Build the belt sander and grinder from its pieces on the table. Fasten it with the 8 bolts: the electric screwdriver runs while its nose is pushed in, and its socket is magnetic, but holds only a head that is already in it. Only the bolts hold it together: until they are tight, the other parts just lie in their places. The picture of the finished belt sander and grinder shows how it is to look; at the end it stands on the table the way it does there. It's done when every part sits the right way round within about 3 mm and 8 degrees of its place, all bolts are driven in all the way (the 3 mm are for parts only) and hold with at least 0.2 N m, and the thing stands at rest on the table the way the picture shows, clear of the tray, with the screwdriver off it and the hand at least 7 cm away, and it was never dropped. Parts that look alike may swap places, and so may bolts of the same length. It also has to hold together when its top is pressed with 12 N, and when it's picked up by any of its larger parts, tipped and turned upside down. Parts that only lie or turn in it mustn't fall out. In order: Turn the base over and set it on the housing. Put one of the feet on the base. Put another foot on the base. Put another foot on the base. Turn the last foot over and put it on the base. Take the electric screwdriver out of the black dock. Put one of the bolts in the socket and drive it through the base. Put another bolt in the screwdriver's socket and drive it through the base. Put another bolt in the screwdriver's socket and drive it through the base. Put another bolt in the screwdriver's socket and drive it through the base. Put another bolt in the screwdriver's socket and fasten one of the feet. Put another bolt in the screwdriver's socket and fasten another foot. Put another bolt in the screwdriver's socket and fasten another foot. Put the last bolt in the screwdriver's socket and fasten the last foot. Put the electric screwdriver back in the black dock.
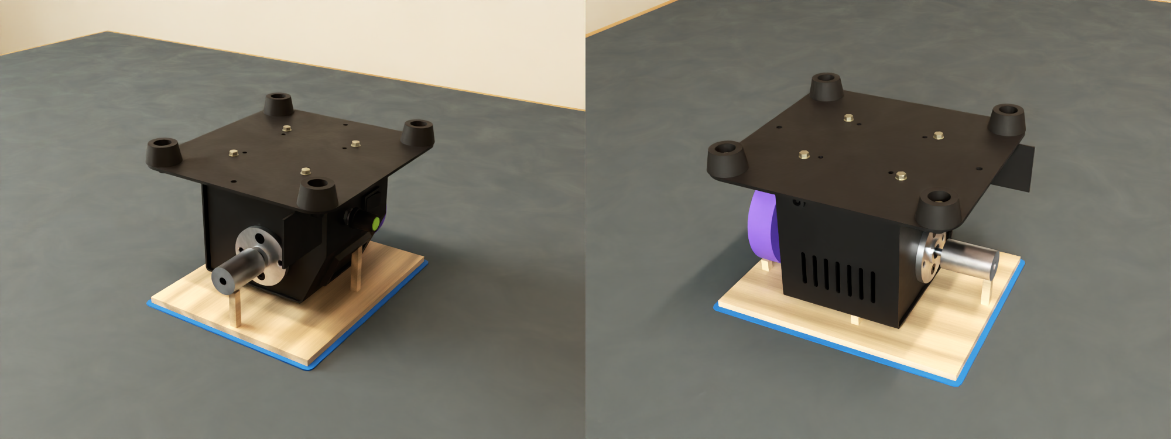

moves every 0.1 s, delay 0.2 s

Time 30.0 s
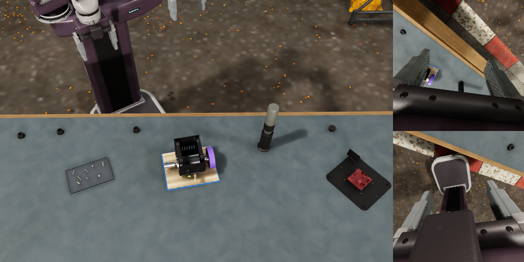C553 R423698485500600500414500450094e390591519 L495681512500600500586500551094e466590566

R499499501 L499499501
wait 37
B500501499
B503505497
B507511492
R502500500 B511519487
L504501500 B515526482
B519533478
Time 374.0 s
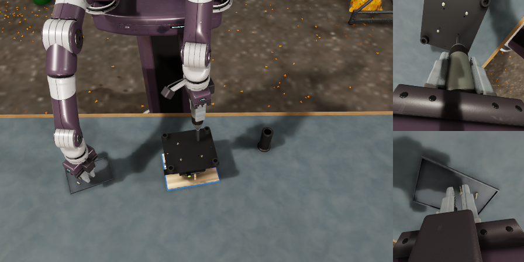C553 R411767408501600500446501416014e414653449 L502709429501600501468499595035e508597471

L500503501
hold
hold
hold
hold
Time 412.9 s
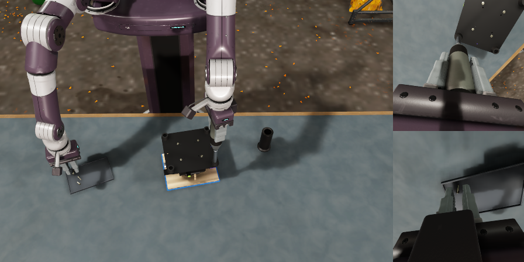C553 R396767415500600500595500531017e404648449 L516706408500600498468502595035e516604464

hold
L501503501
hold
hold
hold
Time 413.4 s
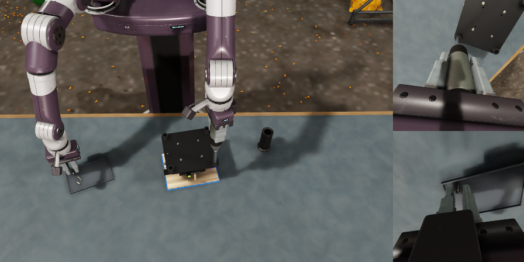C553 R396767415500600500595500531017e404648449 L516706408500600498468502595035e516605463

L500503501
hold
L501503502
L501503502500500500500
hold
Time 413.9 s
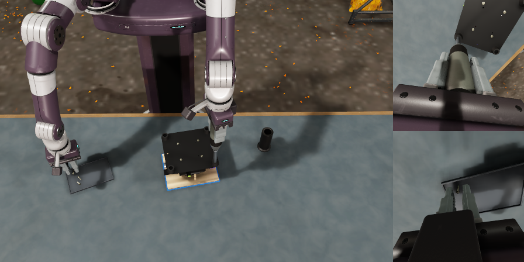C553 R396767415500600500595500531017e404648449 L516707408500600498468502595035e516605463

hold
hold
hold
hold
hold
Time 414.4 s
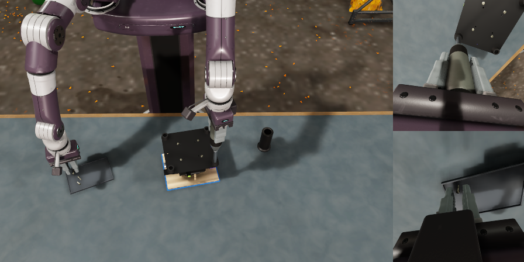C553 R396767415500600500595500531017e404648449 L516707408500600498468502595035e516605463

L501503502
hold
hold
L501503501
hold
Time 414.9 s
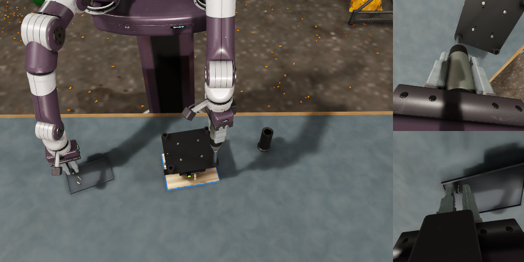C553 R396767415500600500595500531017e404648449 L516707408500600498468502595035e516605463

hold
L501503502
hold
hold
L501504502
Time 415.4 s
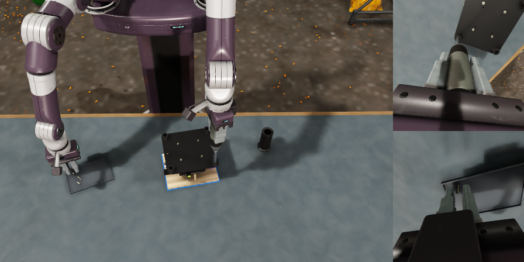C553 R396767415500600500595500531017e404648449 L516707408500600498468502595035e516605463

hold
hold
hold
hold
hold
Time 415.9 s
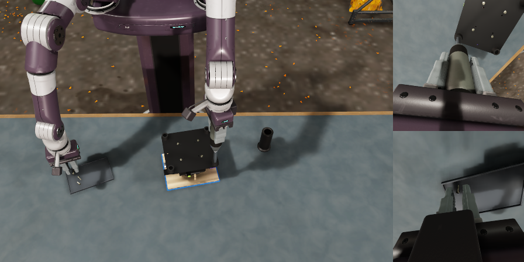C553 R396767415500600500595500531017e404648449 L516707408500600498468502595035e516605463

hold
L500504501
hold
L501503502
L501503502
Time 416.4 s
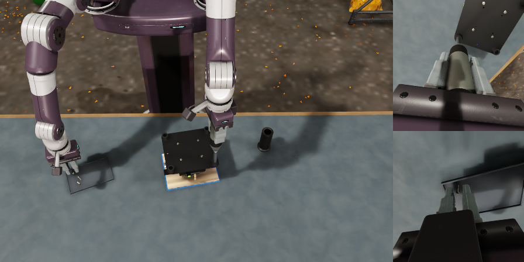C553 R396767415500600500595500531017e404648449 L516708408500600498468502595035e516606463

hold
hold
hold
hold
hold
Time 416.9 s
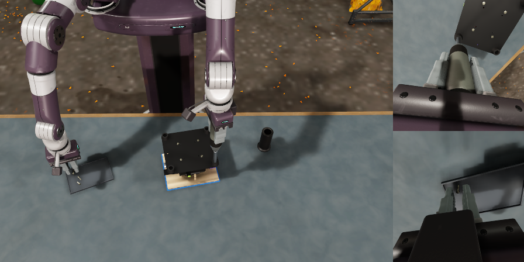C553 R396767415500600500595500531017e404648449 L516708408500600498468502595035e516606463

L501504502
hold
hold
hold
hold
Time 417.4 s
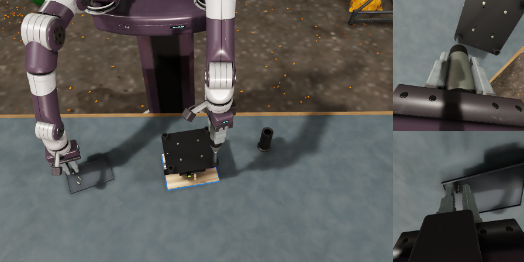C553 R396767415500600500595500531017e404648449 L516708408500600498468502595035e516606463

hold
hold
hold
hold
hold
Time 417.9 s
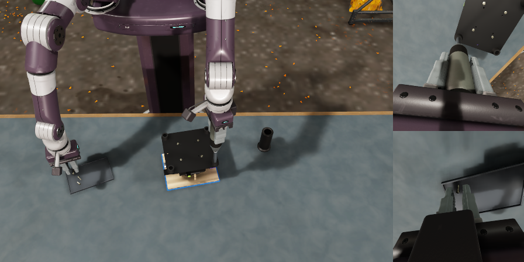C553 R396767415500600500595500531017e404648449 L516708408500600498468502595035e516606463

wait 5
R500500500500500500496
R500502500500499500500
R500504500
R500505501500499500500
R501503500
R501501500
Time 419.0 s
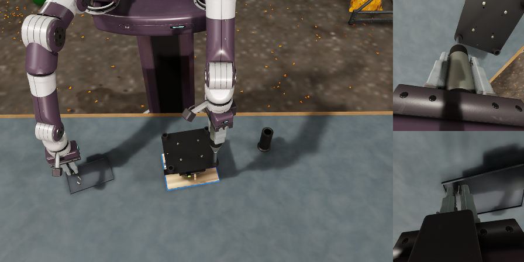C553 R396768415500600500595499531013e403650448 L516708408500600498468502595035e516606463

R501501500
R501501501
R501501501
hold
R501501501
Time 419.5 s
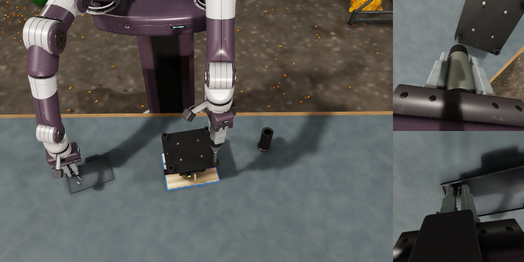C553 R396769414501600500595499532013e404651448 L516708408500600498468502595035e516606463

R501501501
R500501501
R500501500
R500501500
R500499501
